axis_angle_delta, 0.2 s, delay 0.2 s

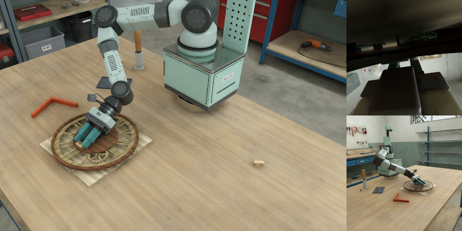R 532 -78 48, 89 6 -46, -7 100 0, 30. Camera 889 698 791, -57 -54 -62, -70 71 2

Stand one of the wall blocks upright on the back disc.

position: 0.0 0.0 -0.1; gripper: 4.2
